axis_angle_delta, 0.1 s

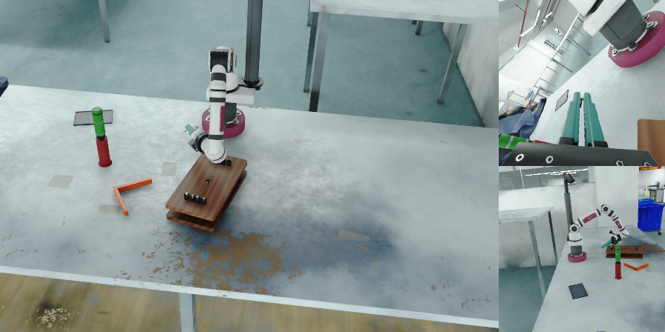R 232 -86 132, -83 -50 -26, -8 56 -82, 6. Camera 1758 244 1191, -79 -6 -62, -11 99 4

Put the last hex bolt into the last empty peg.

position: 1.3 3.0 0.3; rotation: 0.45 0.54 0.71 17.0; gripper: 0.0
